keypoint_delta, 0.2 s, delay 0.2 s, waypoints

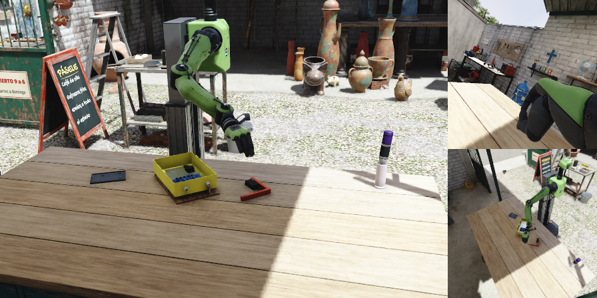R 77 606 1451, 32 83 -46, 14 -52 -84, 0, tips 18 41 106, 19 54 107, 7 45 66, -10 42 58. Base. Camera 1590, -1 37 93, 100 3 0

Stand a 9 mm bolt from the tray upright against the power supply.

R489519503494501495488502494t501503499i500498499m500500499r500501499 B500500500
